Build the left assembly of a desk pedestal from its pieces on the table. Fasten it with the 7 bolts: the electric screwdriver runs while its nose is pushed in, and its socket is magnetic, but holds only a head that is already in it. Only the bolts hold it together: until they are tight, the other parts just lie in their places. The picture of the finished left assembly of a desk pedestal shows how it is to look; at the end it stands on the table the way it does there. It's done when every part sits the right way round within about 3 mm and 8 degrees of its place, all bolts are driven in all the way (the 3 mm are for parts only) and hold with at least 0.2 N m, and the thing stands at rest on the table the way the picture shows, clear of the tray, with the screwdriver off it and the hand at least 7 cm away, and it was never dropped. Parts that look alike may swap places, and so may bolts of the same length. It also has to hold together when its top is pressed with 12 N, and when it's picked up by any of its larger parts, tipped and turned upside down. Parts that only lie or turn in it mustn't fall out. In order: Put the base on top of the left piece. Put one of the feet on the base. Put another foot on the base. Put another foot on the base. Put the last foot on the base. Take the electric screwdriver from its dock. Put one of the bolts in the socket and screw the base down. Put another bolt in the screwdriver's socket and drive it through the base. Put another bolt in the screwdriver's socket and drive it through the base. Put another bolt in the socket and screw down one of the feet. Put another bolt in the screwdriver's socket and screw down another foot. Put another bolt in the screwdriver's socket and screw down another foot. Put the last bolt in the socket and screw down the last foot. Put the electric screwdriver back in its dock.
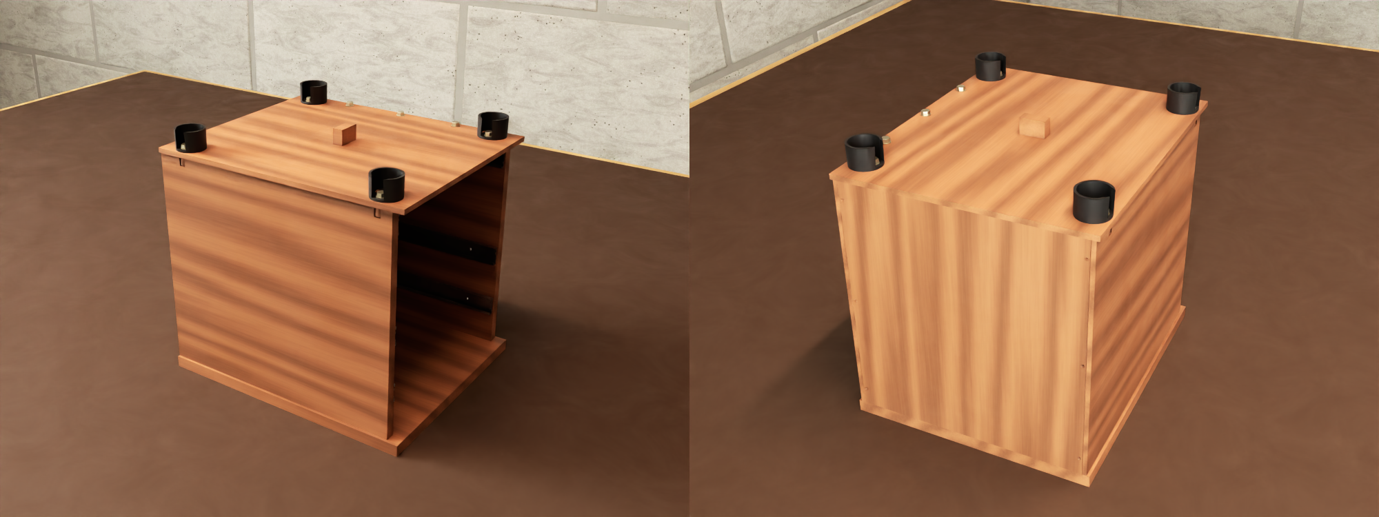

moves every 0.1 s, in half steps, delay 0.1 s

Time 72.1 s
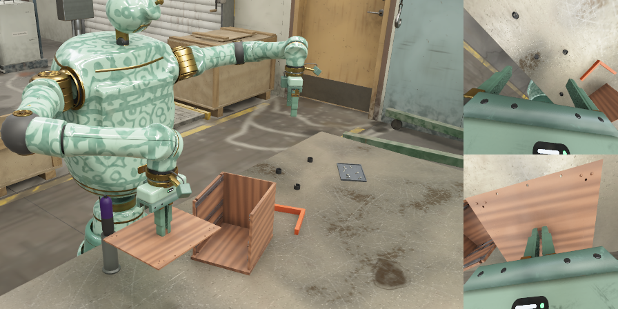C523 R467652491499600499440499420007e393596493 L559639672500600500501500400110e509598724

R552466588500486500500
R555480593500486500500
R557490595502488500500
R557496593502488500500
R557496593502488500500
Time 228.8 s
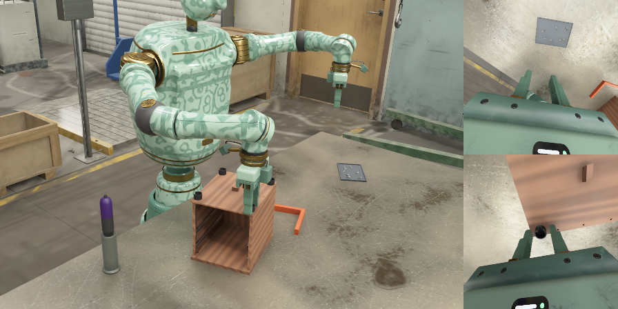C523 R517656522500600501538499593035e452607553 L603639692500600500482500402037e575591758

R496480501500498500500
R494472501500496500504
R486468501500488500500
R474468501500476500500
R459474500500460500500
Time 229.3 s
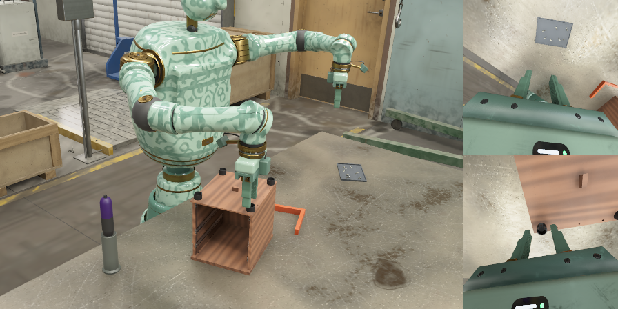C523 R515649522500600500532500595039e450604552 L603639692499600500482500402037e575591758

R445480499500446500500
R435488498500438500500
R431492499500434500500
R431494499500432502505
R432494497500432502504
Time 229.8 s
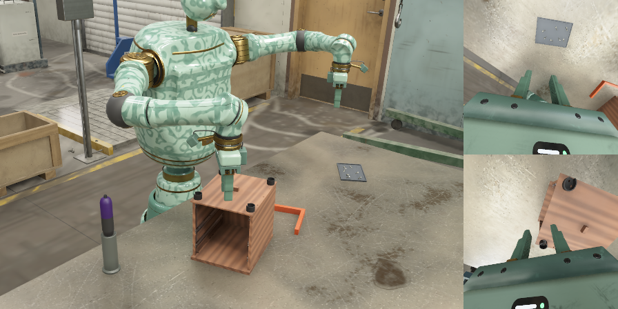C523 R500646522501600500480500598041e435600549 L603639691499600500482500402037e575591758

R433494499500432500500
R431492499502430500500
R431492499502430500500
R431492499500432502503
R431492499500432502500
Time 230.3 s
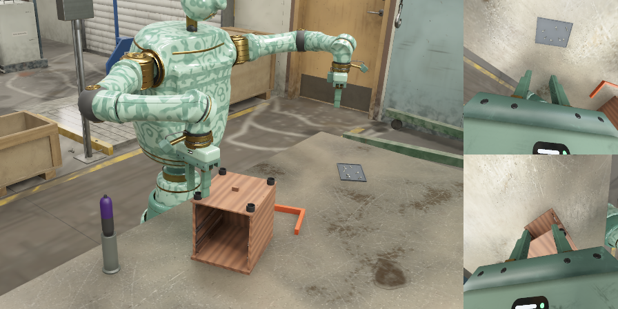C523 R481644521501600500425500566043e417597550 L603639691499600500482500402037e575591758

R431492501500432500500
R433492501500432500500
R431492501500432500503
R433492501500432500500
R431492499500430500500
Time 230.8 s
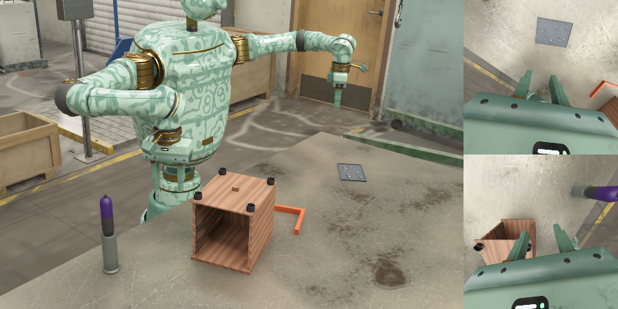C523 R463642521500600500400500510050e401595554 L603639691499600500482500402037e575591758

R431494499500430502500
R431494501500432502503
R431492501500430500500
R431492501500432500500
R431494499500432500500
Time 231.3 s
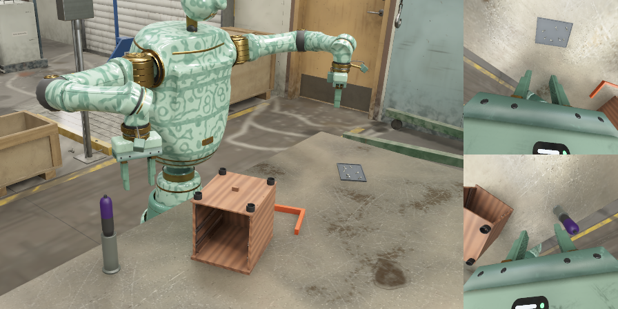C523 R445640521500600500414500448053e387594561 L603639692499600500482500402037e575591758

R431494499500430502503
R435494500500434502500
R441494499500442500500
R455494501500456500500
R471496499500470500500
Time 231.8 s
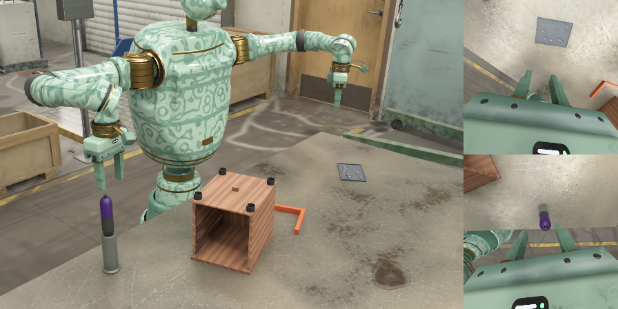C523 R428639521500600500456500410056e376594569 L603639692500600500482500402037e575591758

R485498499500484502500
hold
R498500500500500500500
hold
hold
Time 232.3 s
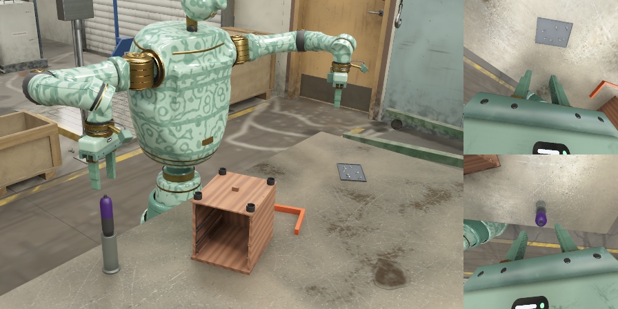C523 R425639521500600500466500406056e374593571 L603639691500600500482500402037e575591758

hold
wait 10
R500506500
R502516500500500500496
R504536499e502510498
R504556499500500500495
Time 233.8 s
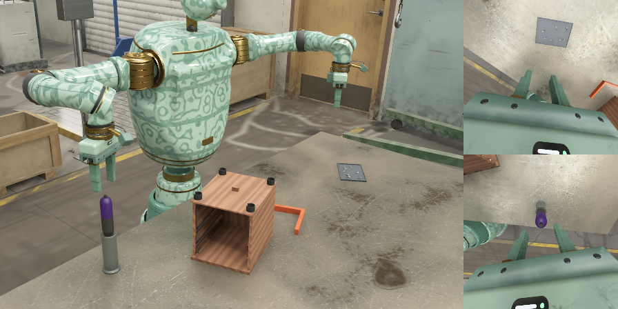C523 R425641520500600500466499406052e374593571 L603639692500600500482500402037e575591758

R502570500
R500574498
R498566498
R498554500
R500538500
